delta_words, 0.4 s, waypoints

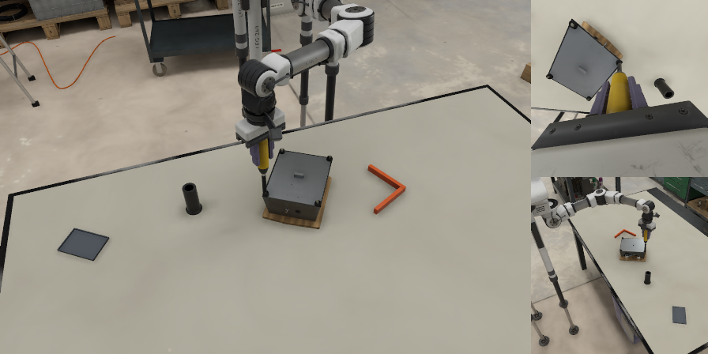R -34 723 774, 1 100 0, -80 0 -61, 30. Base. Camera 954, -3 72 70, 100 4 0

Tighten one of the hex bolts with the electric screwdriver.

R down 1 tipaway 0 close 10 B500500500
